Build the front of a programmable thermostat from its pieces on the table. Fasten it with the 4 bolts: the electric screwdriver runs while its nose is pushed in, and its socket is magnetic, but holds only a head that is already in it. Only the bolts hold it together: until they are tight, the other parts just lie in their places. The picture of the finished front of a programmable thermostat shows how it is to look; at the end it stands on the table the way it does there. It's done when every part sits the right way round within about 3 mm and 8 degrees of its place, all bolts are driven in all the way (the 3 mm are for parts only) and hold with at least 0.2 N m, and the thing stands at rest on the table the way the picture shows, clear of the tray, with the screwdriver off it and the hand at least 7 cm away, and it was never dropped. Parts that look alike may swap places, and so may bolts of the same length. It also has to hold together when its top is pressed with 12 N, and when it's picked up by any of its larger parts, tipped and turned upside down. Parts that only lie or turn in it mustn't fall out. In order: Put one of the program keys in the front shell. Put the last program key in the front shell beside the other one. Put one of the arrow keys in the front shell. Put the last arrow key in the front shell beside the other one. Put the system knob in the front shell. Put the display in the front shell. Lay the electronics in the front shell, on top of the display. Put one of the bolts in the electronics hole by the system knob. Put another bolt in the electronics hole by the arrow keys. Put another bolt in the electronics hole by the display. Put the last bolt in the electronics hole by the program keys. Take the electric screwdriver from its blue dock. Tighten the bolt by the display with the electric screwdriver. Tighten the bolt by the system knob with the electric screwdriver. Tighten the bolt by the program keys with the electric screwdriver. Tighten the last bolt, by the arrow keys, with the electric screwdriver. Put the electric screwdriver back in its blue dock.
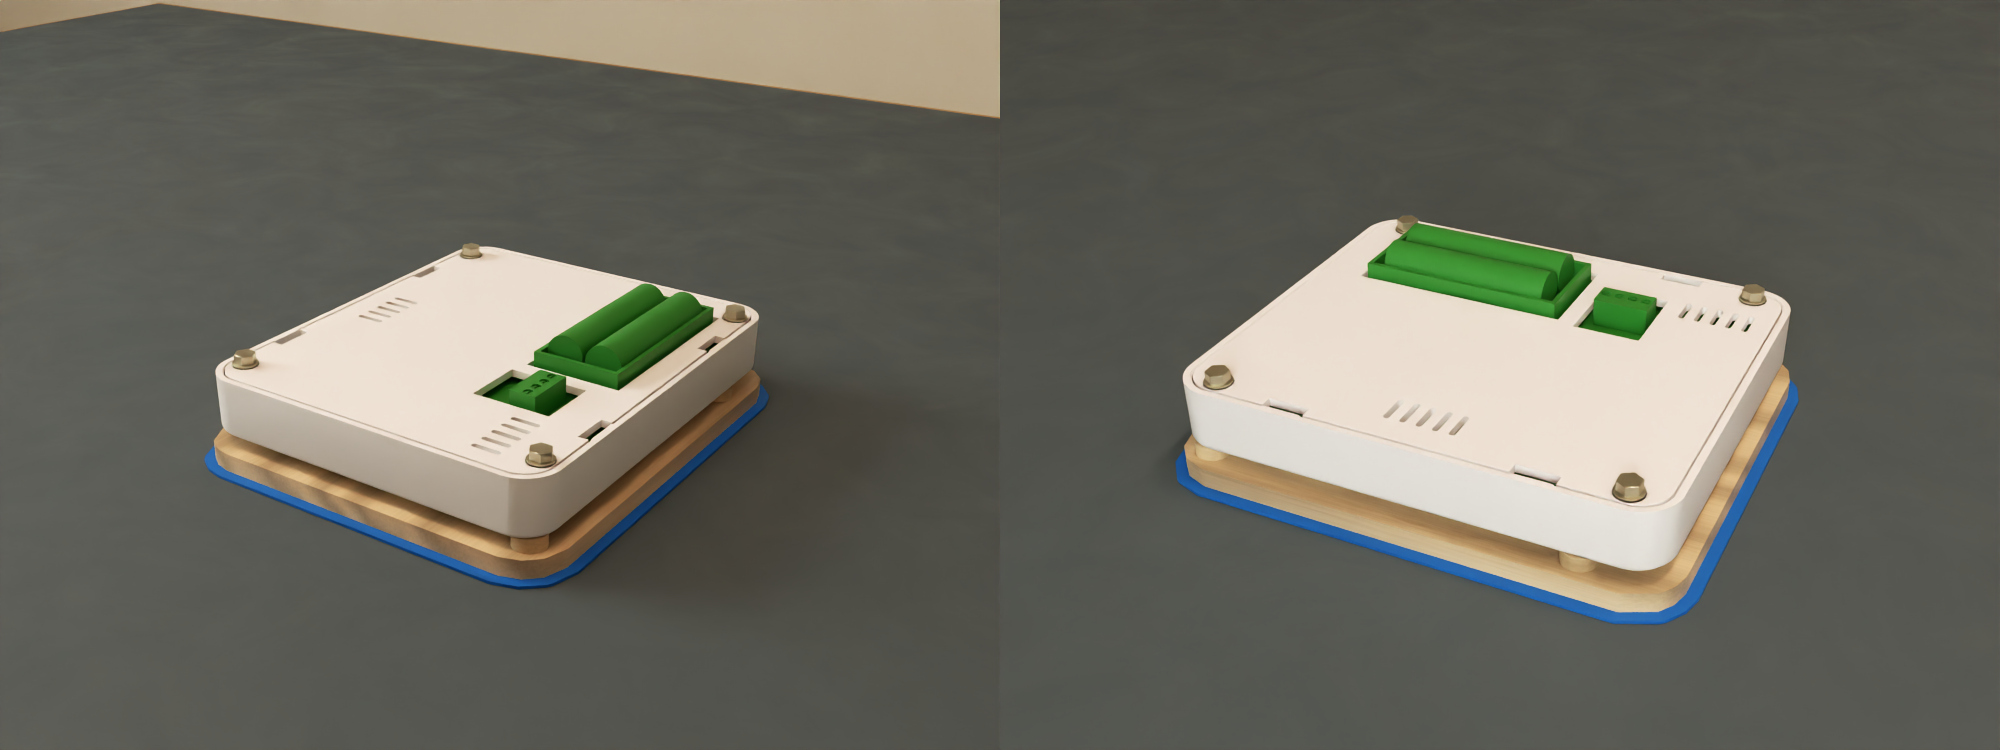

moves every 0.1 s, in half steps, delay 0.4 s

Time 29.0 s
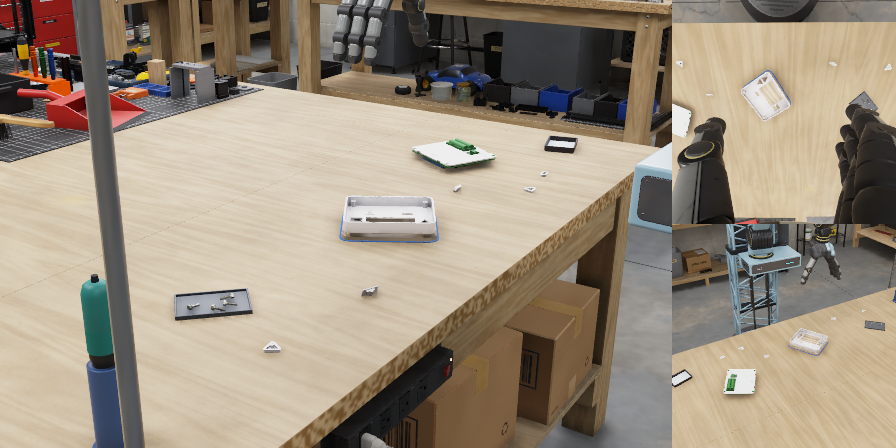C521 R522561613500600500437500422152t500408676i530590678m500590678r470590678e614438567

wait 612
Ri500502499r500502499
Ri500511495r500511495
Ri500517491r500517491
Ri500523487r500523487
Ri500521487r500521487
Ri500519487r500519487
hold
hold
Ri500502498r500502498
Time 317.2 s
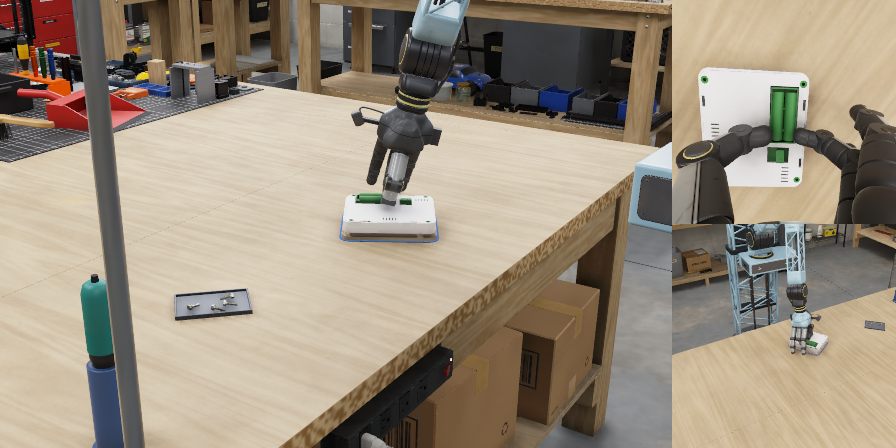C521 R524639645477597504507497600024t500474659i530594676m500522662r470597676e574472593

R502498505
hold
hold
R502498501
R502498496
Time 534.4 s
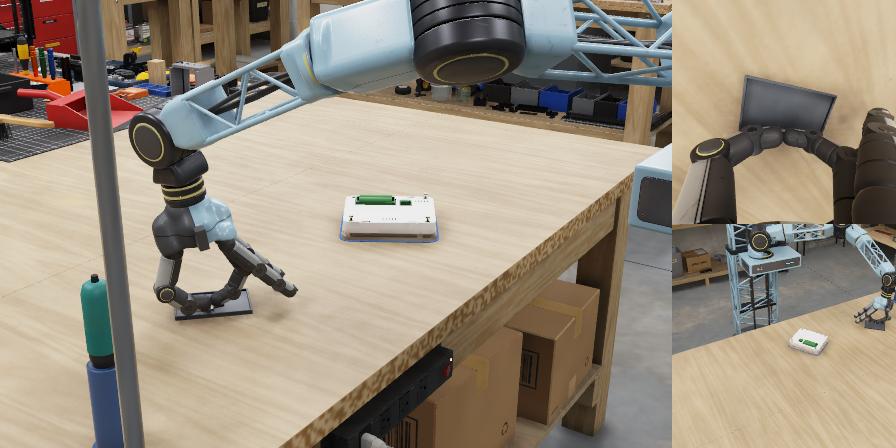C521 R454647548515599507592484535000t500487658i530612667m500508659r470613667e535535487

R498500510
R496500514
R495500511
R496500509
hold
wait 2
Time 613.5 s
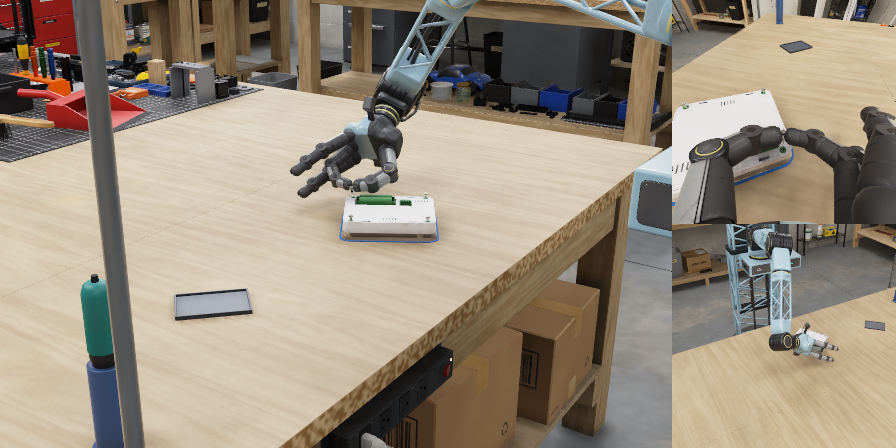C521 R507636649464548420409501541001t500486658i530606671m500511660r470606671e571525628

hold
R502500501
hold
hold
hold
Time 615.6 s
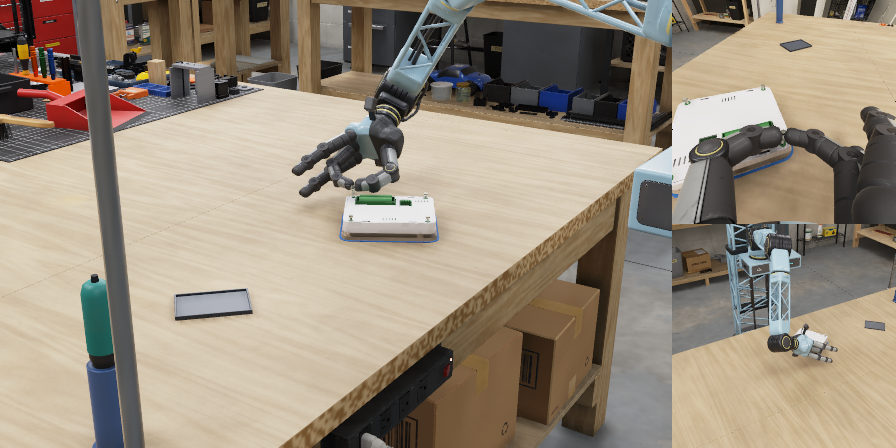C521 R508636651464548420409501541001t500486658i530606671m500511660r470606671e572526629

hold
hold
hold
hold
hold
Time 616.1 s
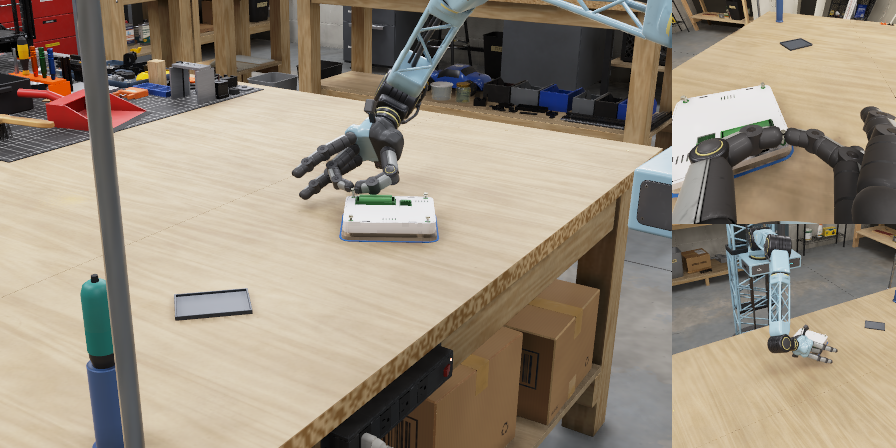C521 R508638651464547420409501541001t500486658i530606671m500511660r470606671e572527629

hold
hold
hold
hold
hold
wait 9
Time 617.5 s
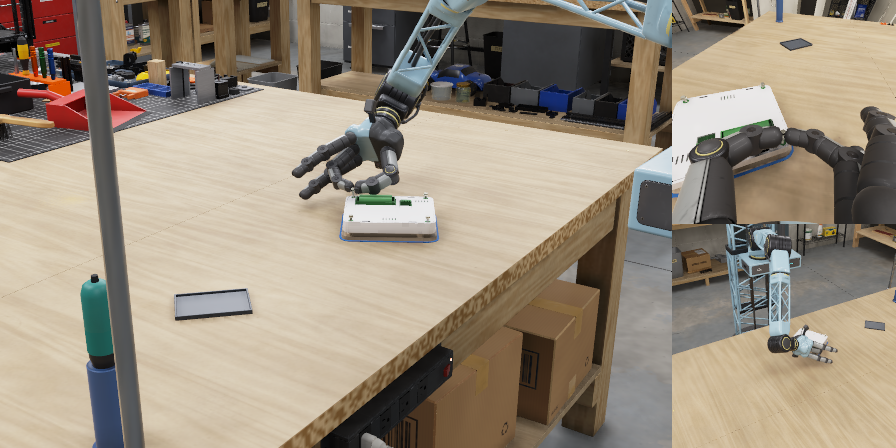C521 R508638651464548420409501541001t500486658i530606671m500511660r470606671e572527629

hold
hold
hold
hold
hold
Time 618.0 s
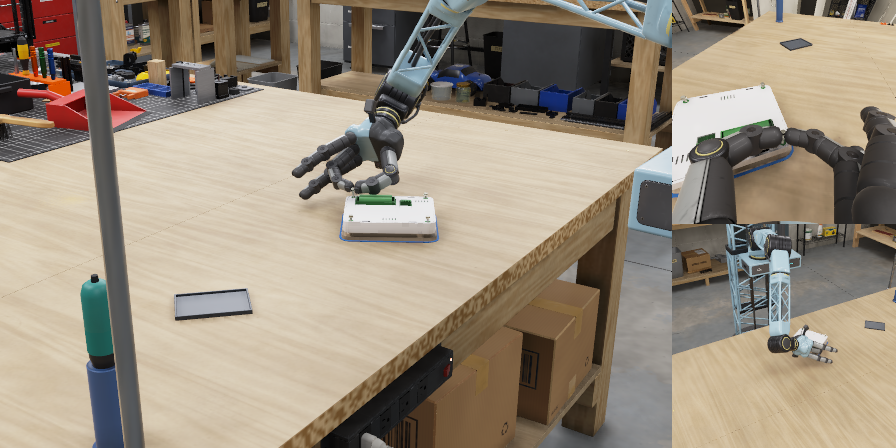C521 R508638651464548420409501541001t500486658i530606671m500511660r470606671e572527629

hold
hold
hold
hold
hold
hold
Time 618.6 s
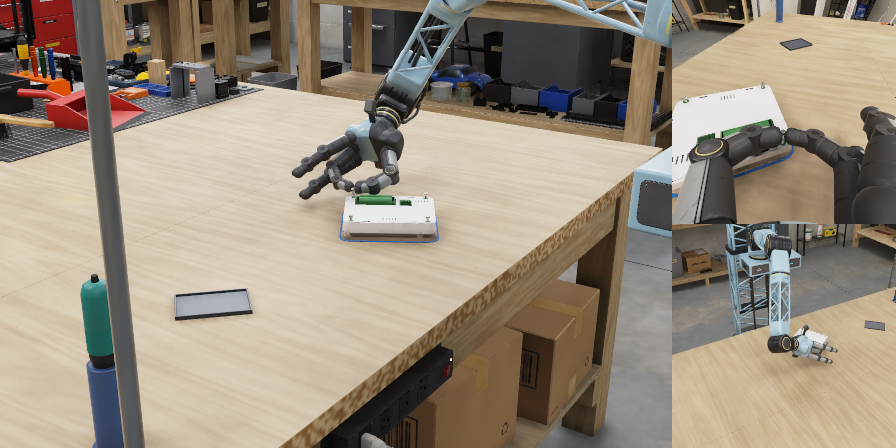C521 R508638651464548420409501541001t500486658i530606671m500511660r470606671e572527629

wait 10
R500500500
hold
R501500503
R501502503
R502502505
R502504505
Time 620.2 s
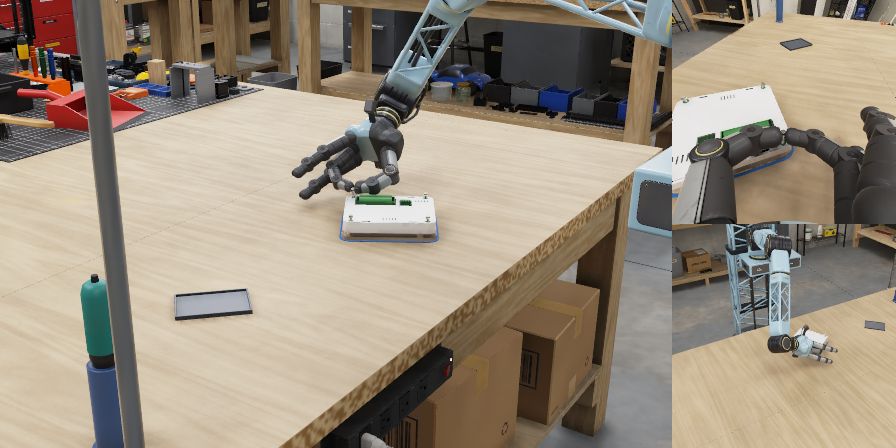C521 R508638651464548420409501541001t500486658i530606671m500511660r470606671e572527629

R502504505
R502504501
R500504500
hold
hold
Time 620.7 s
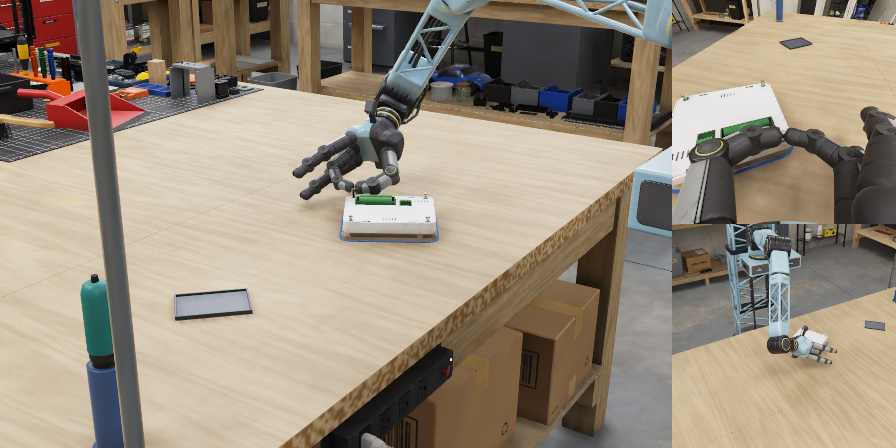C521 R508638652464548420409501541001t500486658i530606671m500511660r470606671e572528630

hold
hold
hold
hold
hold
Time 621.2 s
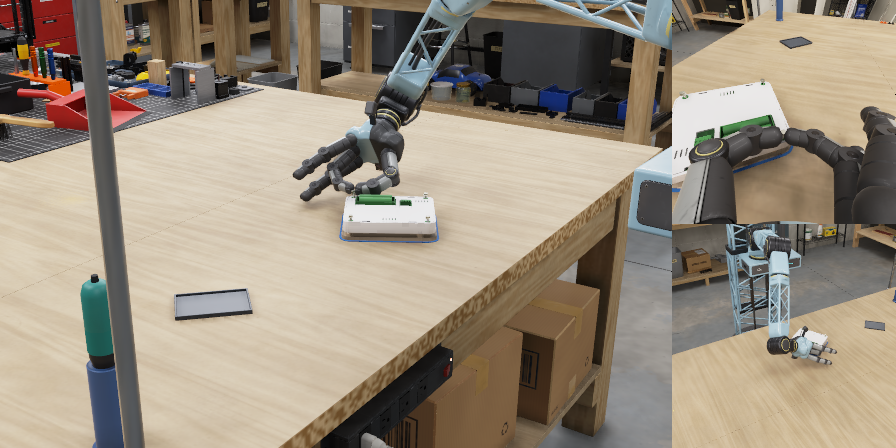C521 R508639652464547420409501541001t500486658i530606671m500511660r470606671e572529630

hold
Rt500501499m500499499
Rt500499500m500501500
hold
Rm500501500
Rt500497500i500507496m500504500r500507495
Ri500513492r500513491
Rt500498500i500514490r500515490
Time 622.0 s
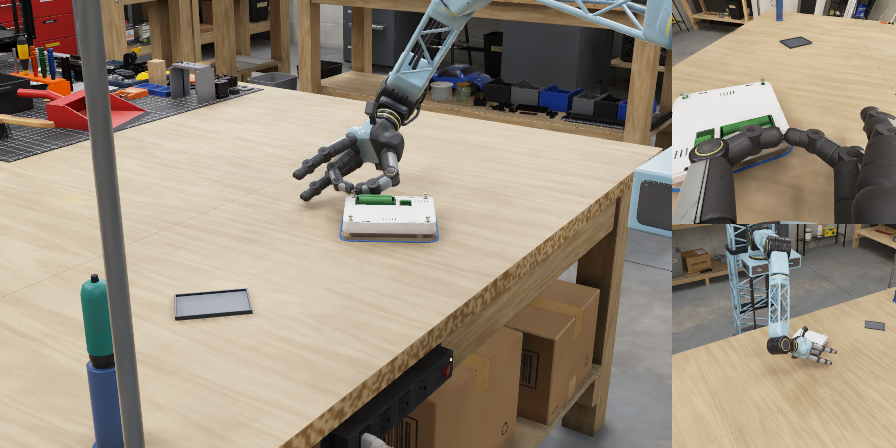C521 R508639652464548420409501541001t500486658i530606671m500511660r470606671e572529630

Ri500511491r500511492
Rr500507494
Ri500507494r500504496
Rr500503497
hold
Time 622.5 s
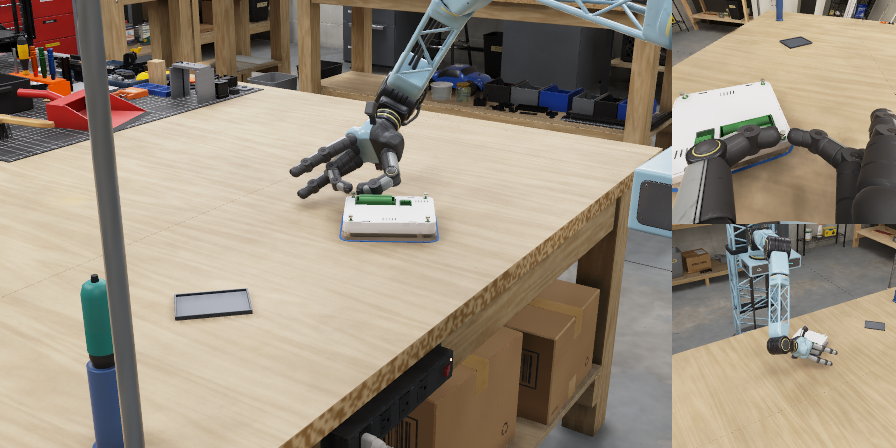C521 R508639652464548420409501541008t500483658i530618663m500515660r470617664e572529630

hold
R502496501
R503488504
R504480506
R503478508
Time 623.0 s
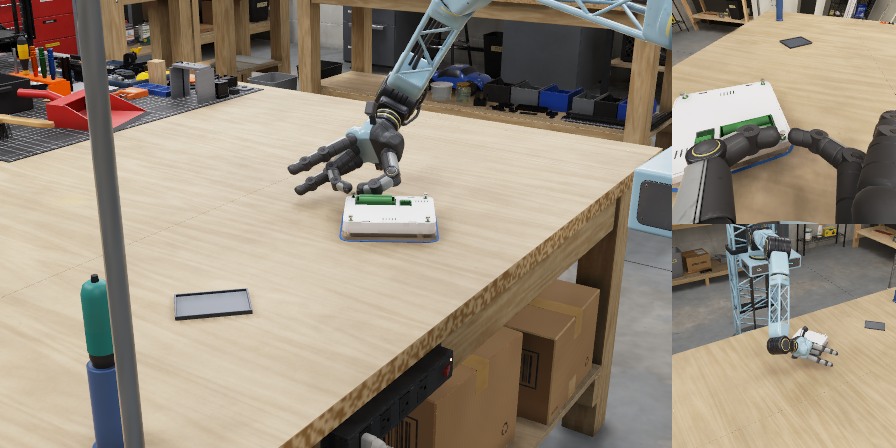C521 R508639652464548420409501541008t500483658i530622659m500515660r470624657e572529630

R504482506
R503488504
hold
hold
hold
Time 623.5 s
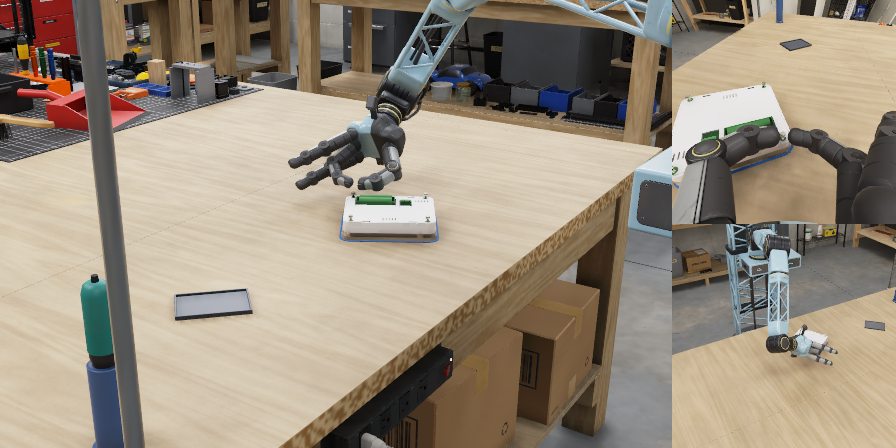C521 R509636653464548420409501542008t500483658i530624658m500515660r470624657e573527630

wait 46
R500498500
R500490500
R500480500
R500474500
R500476500
hold
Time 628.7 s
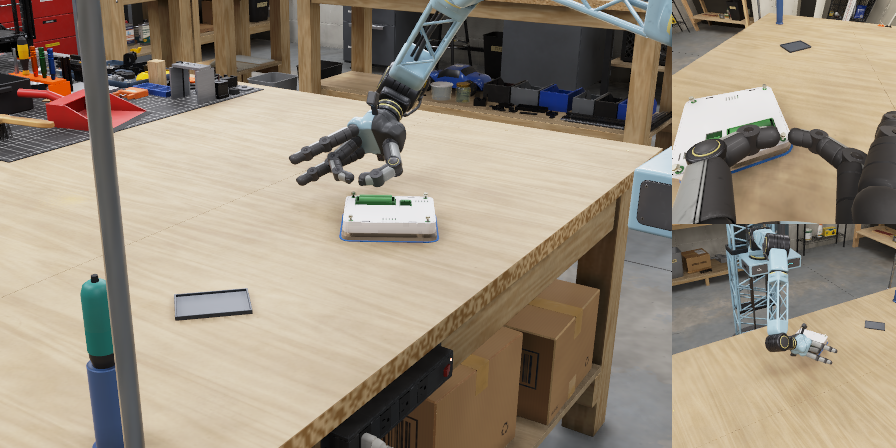C521 R509634653464548420409501541008t500483658i530624658m500515660r470624657e573526630

hold
hold
hold
hold
hold
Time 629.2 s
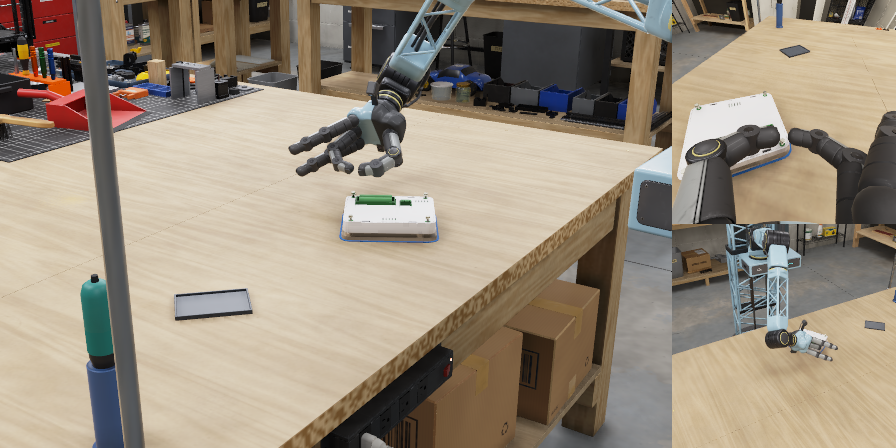C521 R509629653464548420409501542008t500483658i530624658m500515660r470624657e574522629

Rt500499502m500501501
Rt500488511i500495504m500511509
Rt500465521i500484512m500538520
Rt500441519i500478515m500561518
Rt500436509i500476514m500558509
Rt500456500i500485507
Rt500476495i500494501m500520496
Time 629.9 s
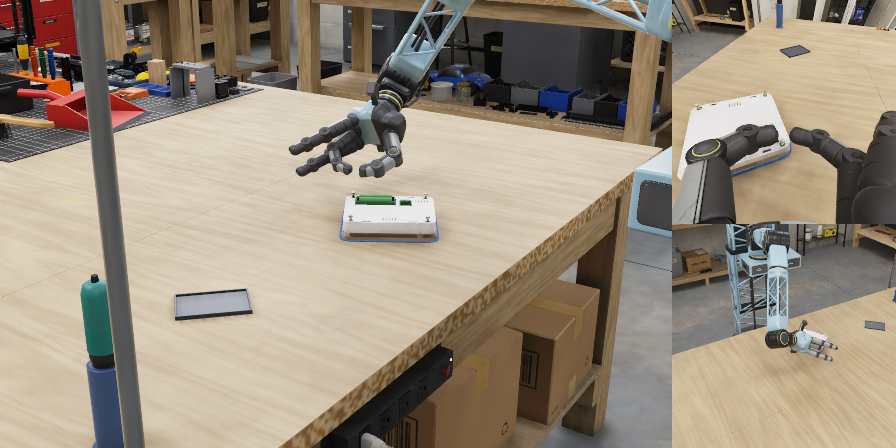C521 R509630653464548420409501541013t500481661i530623659m500517663r470624657e574522629

Rt500490496
hold
Ri500502498
hold
Rm500501500
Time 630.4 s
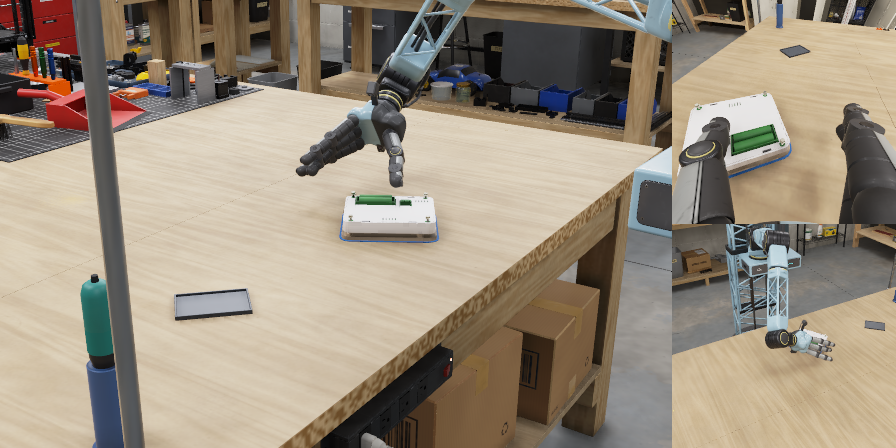C521 R509630653464548420409501541149t500412678i530589681m500585680r470624657e574522629

hold
R500498500t500502500i500498500m500498500
R500496496t500506500i500494500m500494500
R496492489500498500500t500509500i500491500m500491500
R490484475503492499500t500510500i500490500m500490500
R482478458506486496500t500511500i500490500m500490500e471472464
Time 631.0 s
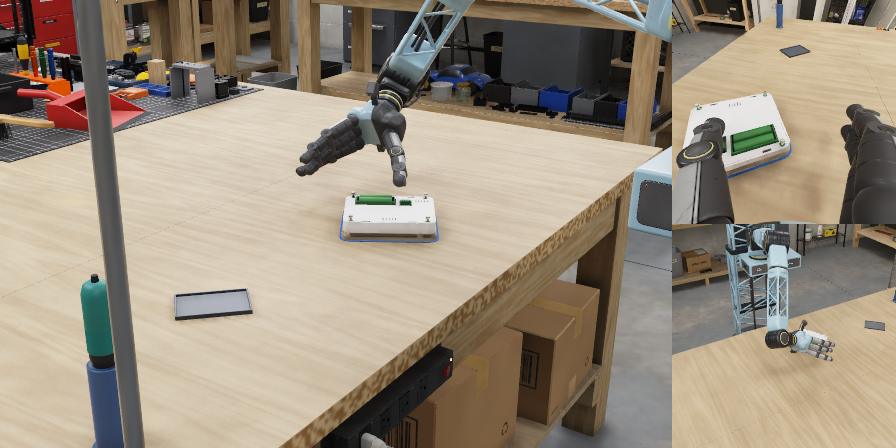C521 R509630653464548420409501541152t500407676i530591678m500591678r470624657e574522629

R472470438511478496500t500509500i500490500m500489500
R466464422515470496500t500508500i500490500m500489500
R461464409518466495500t500506500i500489500m500489500
R459464403518464495500t500506500i500489500m500489500e449452416
R459466399517464497500t500507500i500489500m500489500
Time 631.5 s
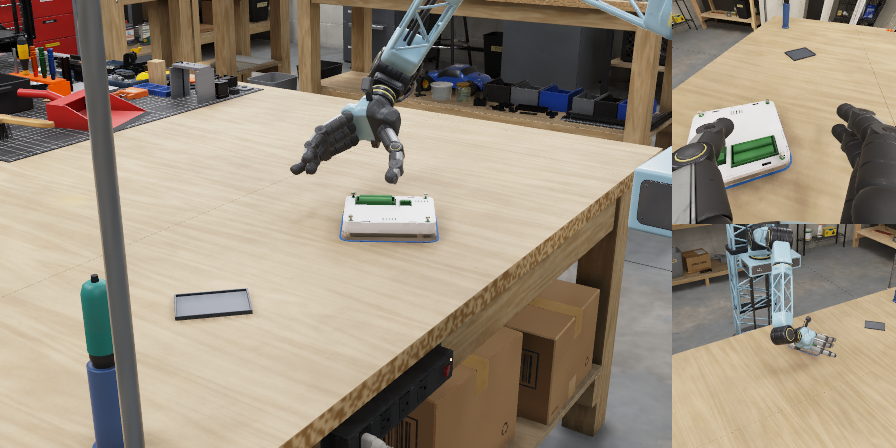C521 R507626647470550419407501536132t500420676i530577678m500576678r470624657e571519626

R458470401517464497500t500508500i500489500m500489500
R460470402516466499500t500508499i500488500m500489500e459458414
R460472402517466501500t500509499i500488500m500488500
R459474399517466501500t500509500i500488500m500488500
R459472399517466501500t500510500i500489500m500488500
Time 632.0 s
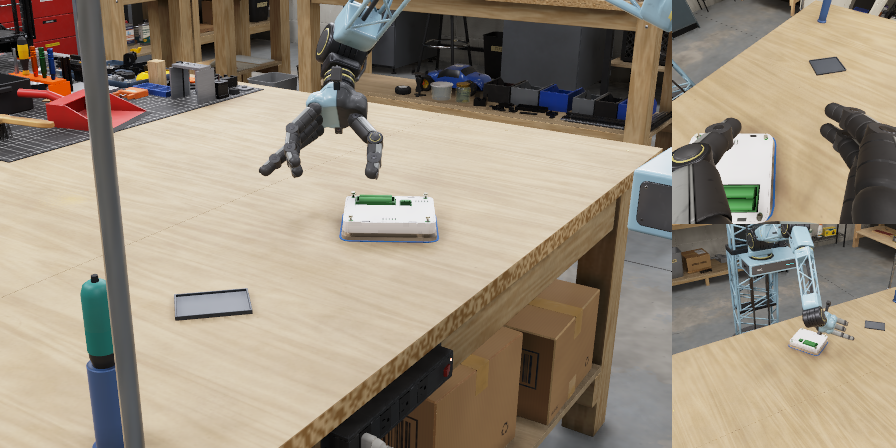C521 R497618624495562422400500507106t500430677i530561678m500560678r470624657e560506607

R460474397516468503500t500510500i500489500m500489500e476470411
R462474398515468505500t500510500i500495500m500495500
R463474396515468505500t500510500i500495500m500496500
R459474399515468505500t500510500i500497500
R460474397514468507500t500511500e485480414
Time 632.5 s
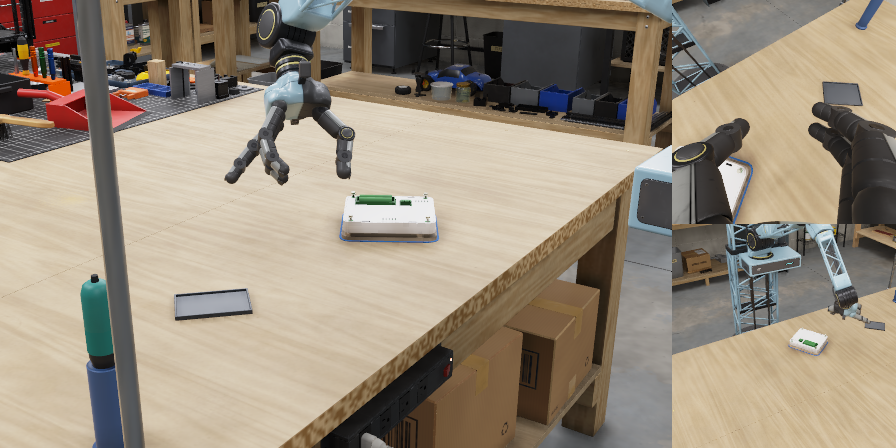C521 R487611600516573434402501478077t500442676i530544678m500543678r470624657e551496586

R460474397514468507500t500503499i500497499m500496499
R463474396514468509500t500512498i500489498m500489498r500496504
R464476399514468509500t500520495i500482496m500482496r500493506
R464478399513468510500t500521495i500484496r500493506
R463478396513470510500t500498501i500508501m500508501r500503497e496490423
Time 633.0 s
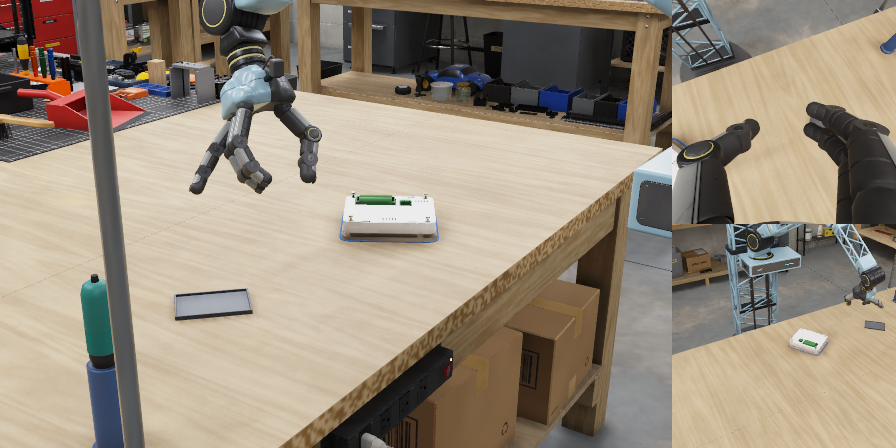C521 R478606577527581448411501454060t500454676i530537678m500538678r470624657e547490565

R463478396510470511500i500514503m500514503
R462478398510468511500
R462478398509468513500
R463478396509468513500e501500428
R463476396509470513500
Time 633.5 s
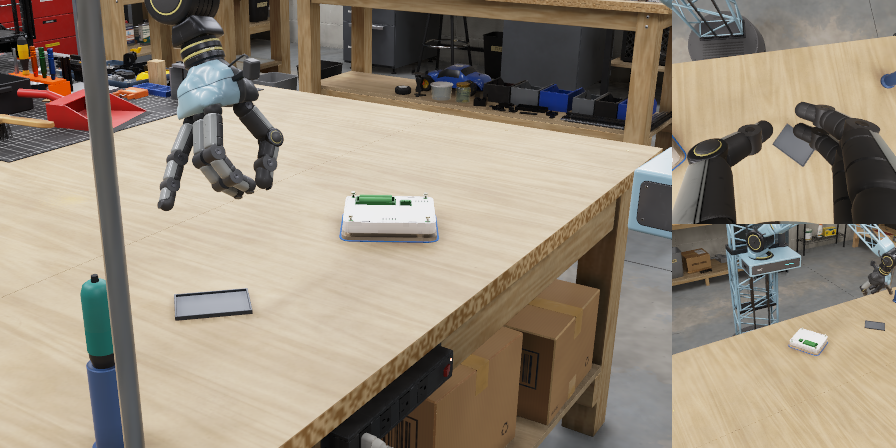C521 R468600551533589467427501431026t500473672i530523675m500523675r470619662e545486545

R462478398508470515500
R464480399507468514500
R464478397506468516500
R464480397506468516500
R464478399505468518500e504510440
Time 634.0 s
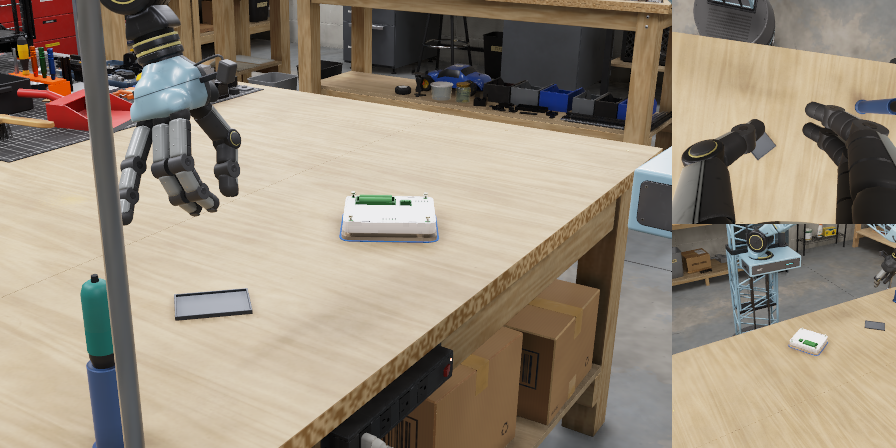C521 R457594523529594485451501413051t500462675i530536678m500536678r470624657e545486528

R465480400503468517500
R464482397503468517500
R465484400501466516500
R465486400500466518500
R466486407500468518500
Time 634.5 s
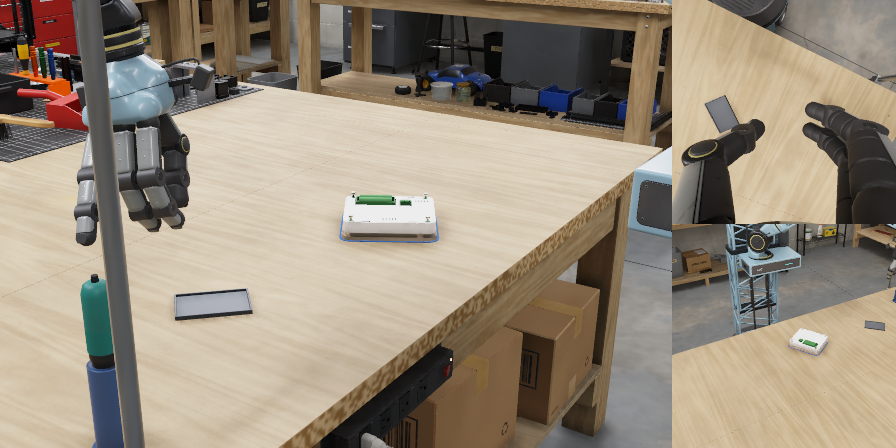C521 R447589498519598497477501403051t500462675i530536678m500536678r470624657e545488513

R470488413499472517500
R473490430499480513500
R480494449498486508500
R489498468497492505500
R493498481498496504500
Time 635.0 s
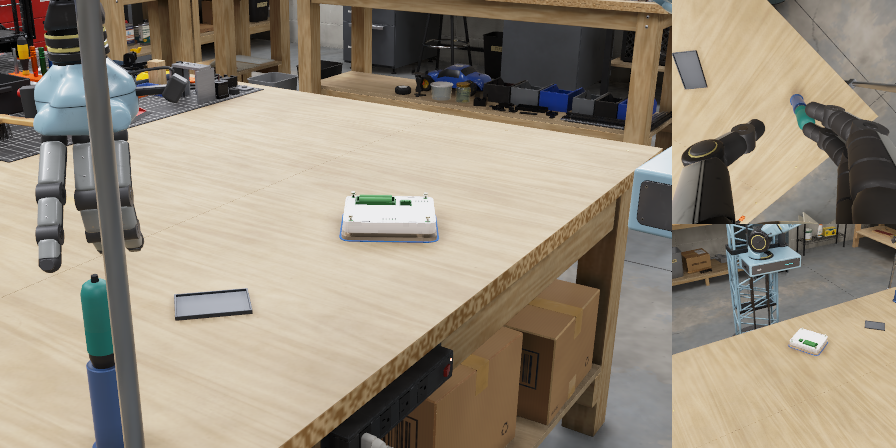C521 R438585473505600502506501400051t500462675i530536678m500536678r470624657e545494501

R499498493
hold
hold
hold
hold
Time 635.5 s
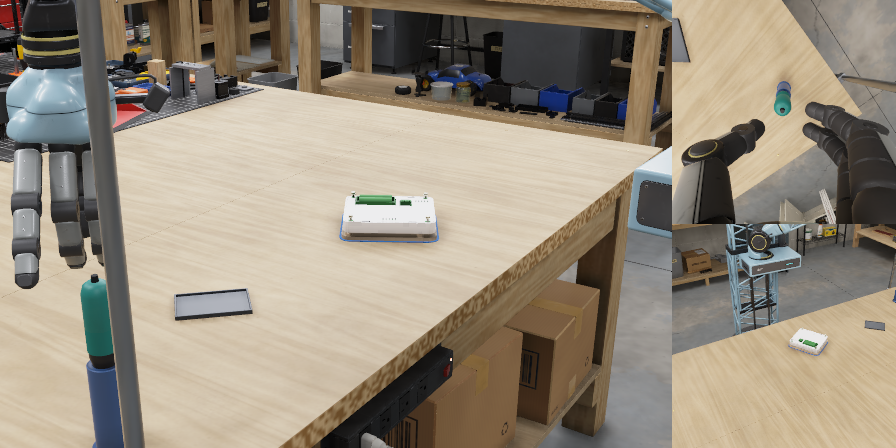C521 R434584462500600501515501401051t500462675i530536678m500536678r470624657e544499496

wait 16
R500504500
R502514501
R501530503e499508493
R500550504
R499564506
R499570506
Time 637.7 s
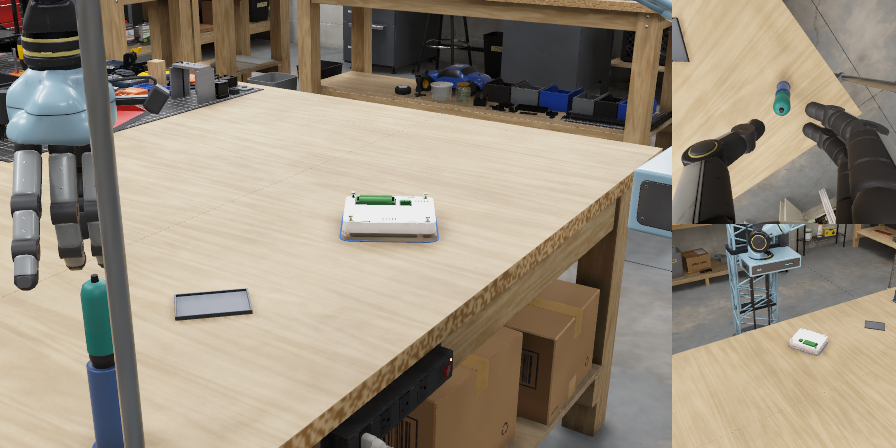C521 R434584462500600501515501401051t500462675i530536678m500536678r470624657e544499496

R500568504
R501564503
R501558503t500502500i500497500m500497500
R501546503t500504500i500495500m500495500
R500530500m500495500
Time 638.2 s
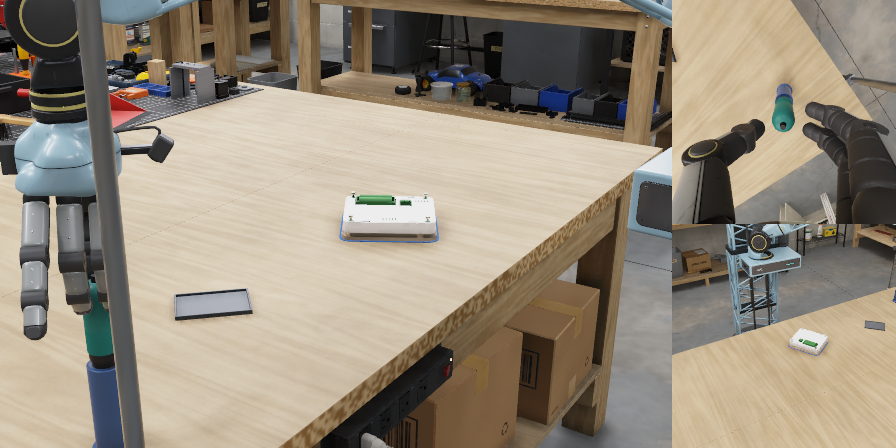C521 R434599463500600501515501401051t500462675i530536678m500536678r470624657e543503495

R500518500t500504500i500495500m500495500
Rt500504500i500495500m500495500
Rt500504500m500495500
Rt500504500i500495500m500495500
Rt500504500i500495500m500495500
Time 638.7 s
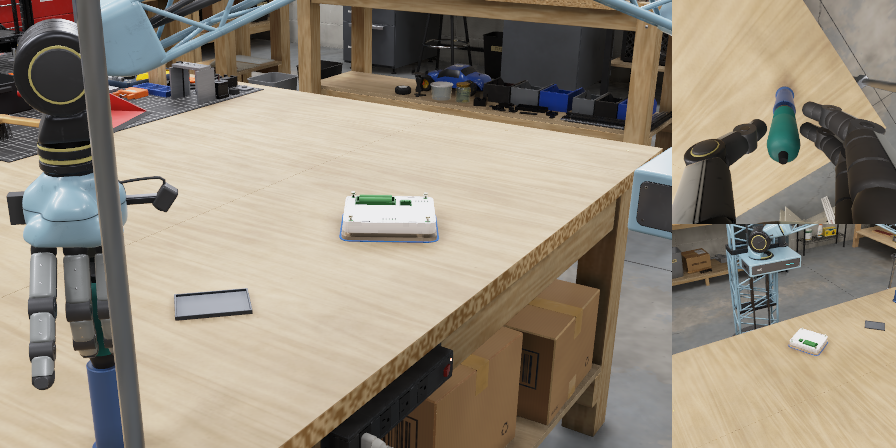C521 R434611463500600501515501401043t500465675i530532678m500532678r470624657e541507495

Rt500504500m500495500
R502500501t500504500i500495500m500495500
Rt500504500i500496500m500495500
Rt500504501i500496500m500501500
Rt500499500i500495500
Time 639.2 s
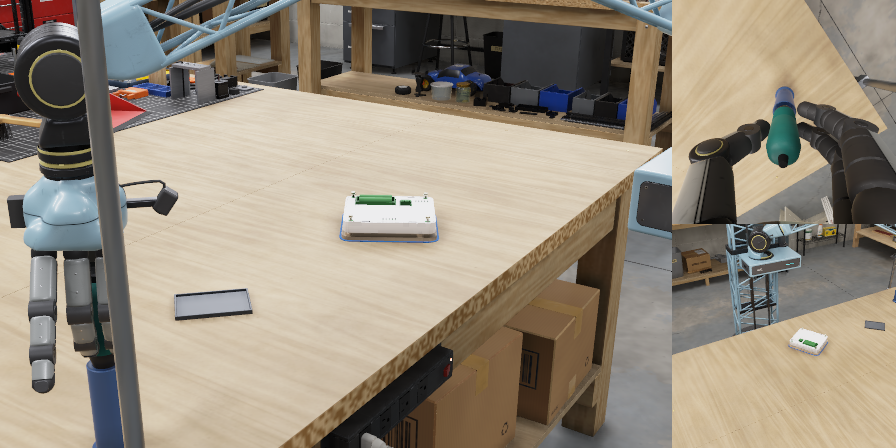C521 R434611463500600501515501401032t500470675i530526678m500525678r470624657e540508495

Rt500498500m500500499
Ri500495500
Ri500495500m500499500
Ri500495500
Ri500499500
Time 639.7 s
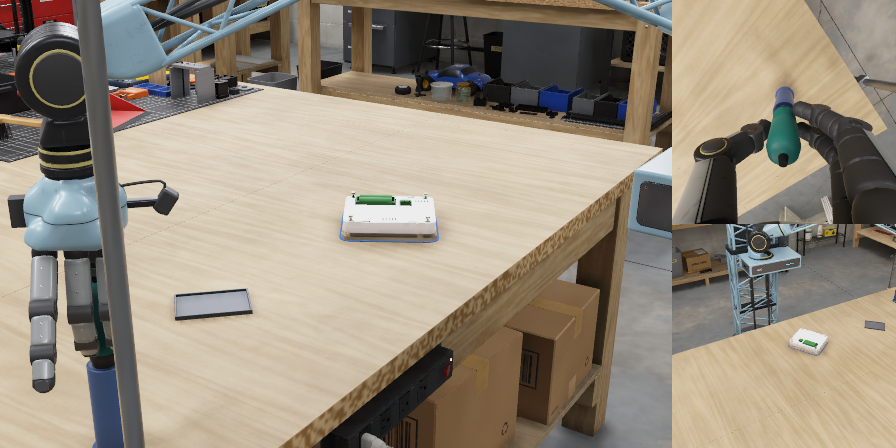C521 R434611464500600501515501401028t500473676i530519678m500524678r470624657e540507495

R500498500t500510497i500493497m500492498r500497503
Rt500522492i500485493m500484494r500495505
Rt500531487i500477489m500476490r500493506
Rr500492506
Ri500477490m500476490r500492506
Rm500475490r500492506
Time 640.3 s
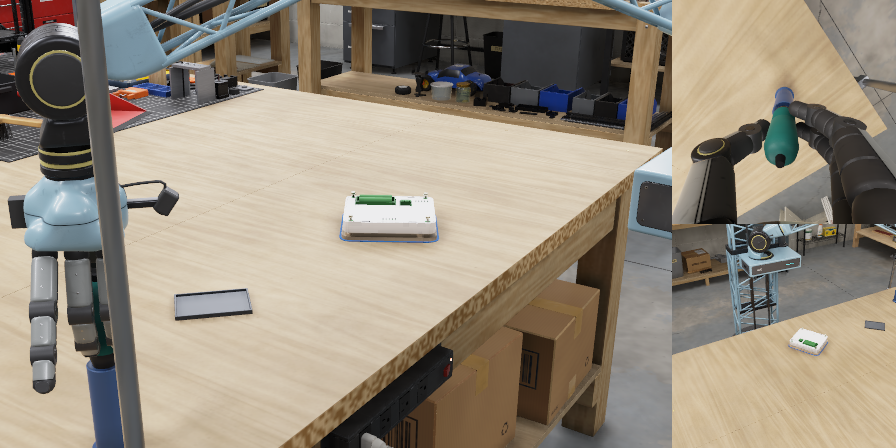C521 R434611463500600501515501401027t500472676i530514678m500523678r470624657e540507495

Rr500492505
Ri500478489r500492505
Rr500492505
Rr500492505
Rr500492505
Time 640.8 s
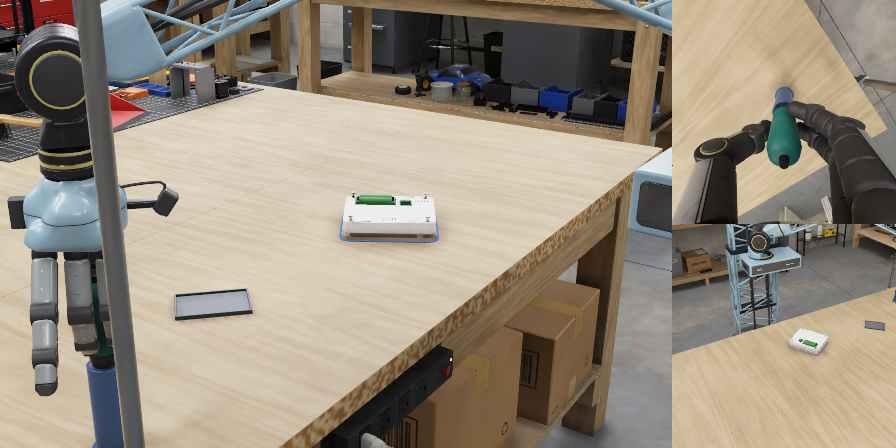C521 R434611463500600501515501401022t500476675i530512677m500522678r470613666e540508495

Rr500495503
hold
hold
hold
hold
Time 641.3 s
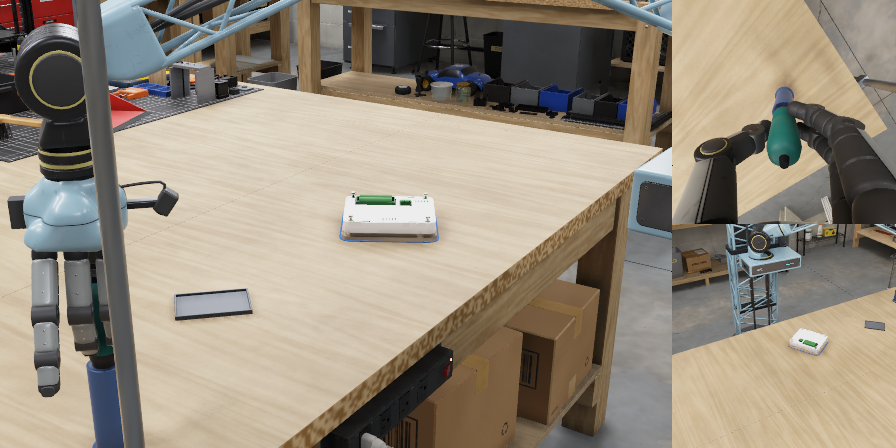C521 R434611463500600501515501401022t500476675i530512677m500522678r470601674e540508495

hold
hold
hold
hold
hold
hold
hold
hold
hold
hold
hold
hold
hold
hold
hold
hold
hold
hold
Rm500475489
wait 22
R499496502
R499494502
R502490501
R502484501
R502474501
R500464500
R500450500
R502438501
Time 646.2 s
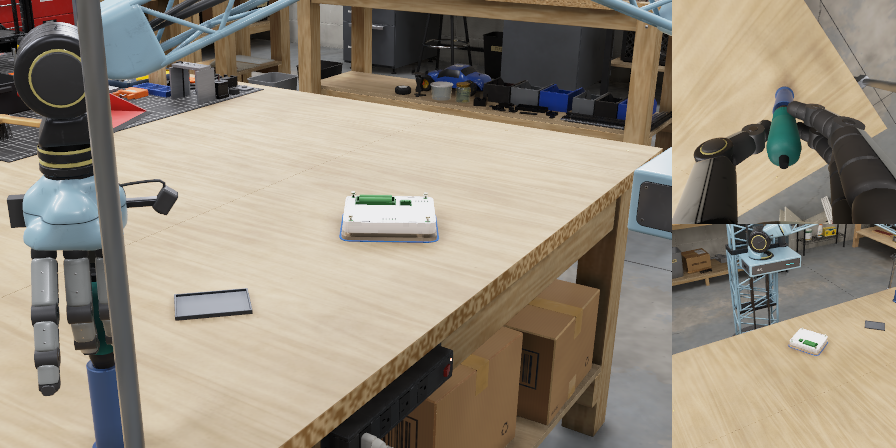C521 R434611463500600501515501401022t500476675i530512677m500522678r470599675e541507495

R502428501e510478498
R502426501
R504428502
R507434514501502498500
R512444530501504498500m500474489
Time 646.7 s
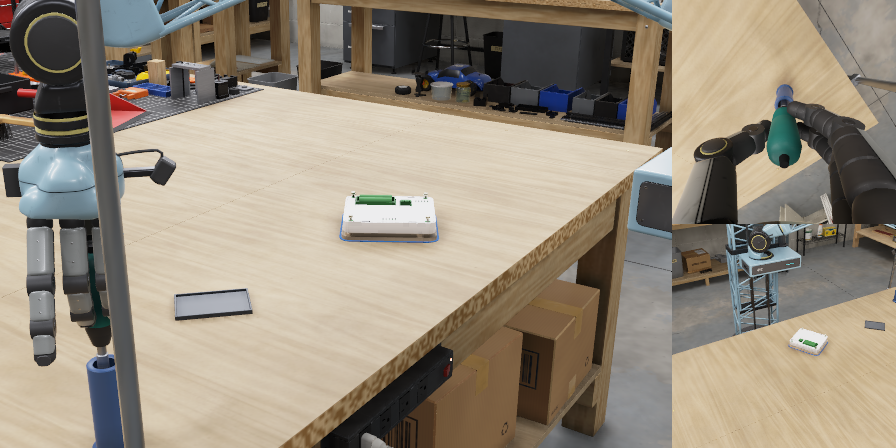C521 R434601463499600501515501401022t500476675i530512677m500522678r470599675e542503496

R518460551500508500500
R527474570500512500500
R534488587500516500500
R539496596501516498500
R542502599501516498500e534438536
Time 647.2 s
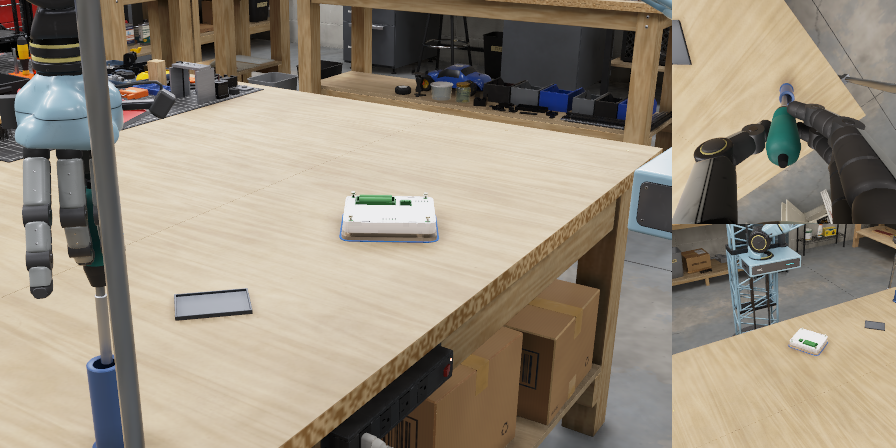C521 R435586465500600501515501401022t500476675i530512677m500522678r470599675e545496497

R542502599500516500500
R544502600500518500500
R543504602501516498500
R541504601501516498500e525464536
R539504600501516498500
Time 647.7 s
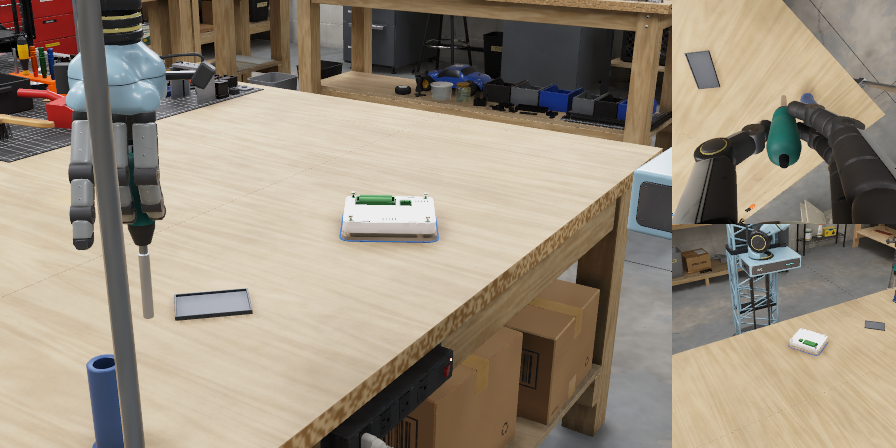C521 R443582487500600501502501400022t500476675i530512677m500521678r470599675e553480507

R541504601501516498500t500527489
R544502600501514498500
R544504600500514500500e524472533
R542504599500514500500
R541504601500516500500
